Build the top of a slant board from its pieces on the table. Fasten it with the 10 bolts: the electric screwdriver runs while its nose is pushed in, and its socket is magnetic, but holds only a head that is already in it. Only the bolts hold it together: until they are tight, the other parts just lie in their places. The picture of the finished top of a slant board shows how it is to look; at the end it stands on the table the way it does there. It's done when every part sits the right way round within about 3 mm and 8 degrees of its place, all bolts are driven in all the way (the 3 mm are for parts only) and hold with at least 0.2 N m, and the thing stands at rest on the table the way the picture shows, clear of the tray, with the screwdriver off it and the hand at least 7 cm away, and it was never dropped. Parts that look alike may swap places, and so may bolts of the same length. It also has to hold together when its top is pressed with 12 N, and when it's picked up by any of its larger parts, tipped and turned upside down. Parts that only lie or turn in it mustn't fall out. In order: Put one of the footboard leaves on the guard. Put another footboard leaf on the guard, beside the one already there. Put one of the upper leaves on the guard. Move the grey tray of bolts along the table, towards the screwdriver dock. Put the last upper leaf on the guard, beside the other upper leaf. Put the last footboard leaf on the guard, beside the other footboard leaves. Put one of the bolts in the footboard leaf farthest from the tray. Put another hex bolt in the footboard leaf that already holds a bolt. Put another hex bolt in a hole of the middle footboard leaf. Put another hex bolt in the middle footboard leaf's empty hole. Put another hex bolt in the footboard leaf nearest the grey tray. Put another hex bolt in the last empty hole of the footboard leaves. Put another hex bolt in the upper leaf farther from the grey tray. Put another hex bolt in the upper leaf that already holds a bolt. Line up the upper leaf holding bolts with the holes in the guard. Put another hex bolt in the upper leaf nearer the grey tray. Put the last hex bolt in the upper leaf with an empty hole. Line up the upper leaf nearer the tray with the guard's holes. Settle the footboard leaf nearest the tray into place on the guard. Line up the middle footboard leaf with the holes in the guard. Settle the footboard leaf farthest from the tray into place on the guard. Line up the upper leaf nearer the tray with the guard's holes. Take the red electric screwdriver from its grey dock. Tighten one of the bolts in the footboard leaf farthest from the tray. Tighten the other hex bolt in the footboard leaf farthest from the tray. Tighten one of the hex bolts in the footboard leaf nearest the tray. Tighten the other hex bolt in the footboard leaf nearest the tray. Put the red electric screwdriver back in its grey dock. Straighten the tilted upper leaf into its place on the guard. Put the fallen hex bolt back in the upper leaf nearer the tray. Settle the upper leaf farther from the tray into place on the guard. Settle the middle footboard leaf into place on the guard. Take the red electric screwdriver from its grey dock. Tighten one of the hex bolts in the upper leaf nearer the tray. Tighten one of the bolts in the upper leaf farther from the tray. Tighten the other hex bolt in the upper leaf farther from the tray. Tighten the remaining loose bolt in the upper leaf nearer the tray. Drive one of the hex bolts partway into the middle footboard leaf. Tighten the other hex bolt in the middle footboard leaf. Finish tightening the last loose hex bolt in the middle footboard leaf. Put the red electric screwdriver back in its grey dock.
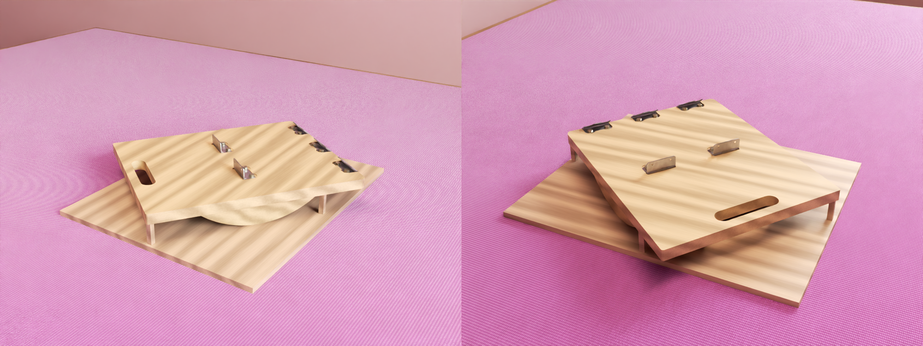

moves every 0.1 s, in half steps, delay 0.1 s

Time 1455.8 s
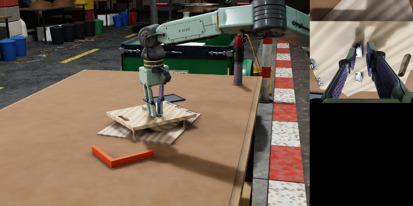C516 R496604590502600505414504449020e574526546

R500490500
R500486500500500500527
R501482501
R500484503500500500540
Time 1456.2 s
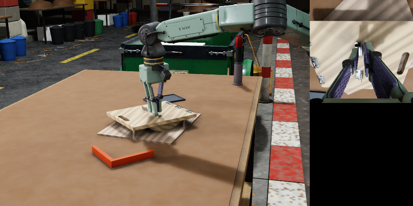C516 R496602590502600505414504449015e574526547

R499488501500500500538
hold
R500498500
hold
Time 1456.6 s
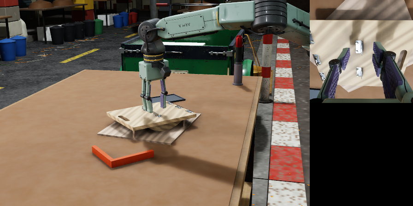C516 R496600590502600505414504449051e574524547

hold
hold
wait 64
R501500501500504500484
R508498509500520500500
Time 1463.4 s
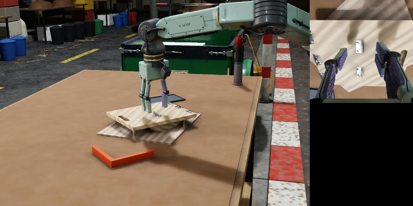C516 R496600590502600505414504449058e574524547

R517498517500538500500
R524498527499556501500
R528500534499568501500
R531500537499574501500
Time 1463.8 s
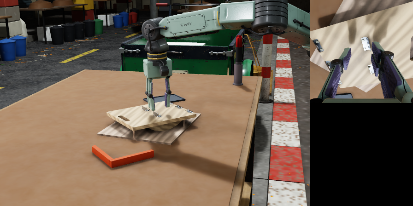C516 R500599594503600503402503478042e575524546

R531498537497574503500
R532498539499576501500
R532496539500576503500
R533500537500576503500
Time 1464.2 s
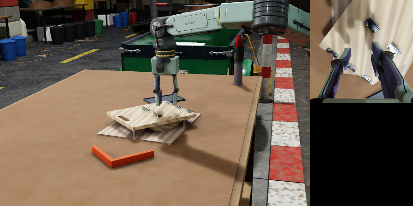C516 R506599602502600500405502532042e575524546

R535502539500576503500
R535502541501572501500
R532506539501566501500
R519514526500544500500
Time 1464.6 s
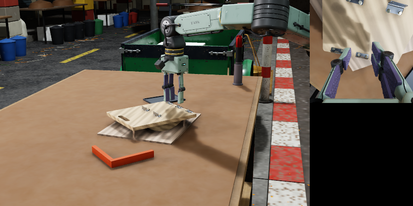C516 R514599611500600500435500576042e575525546

R511520514500524500500
R503514506
hold
R500500500
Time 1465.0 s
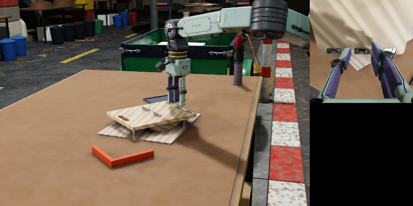C516 R516602613500600500448500586042e574527546

hold
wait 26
R500504500
R501510501
R501514501
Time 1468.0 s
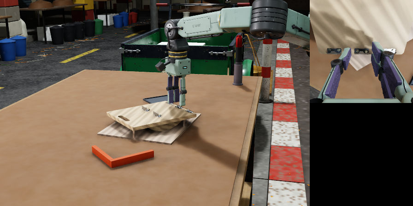C516 R516602613500600500448500585042e574527546

R501516501
R500510500
R500504500
hold
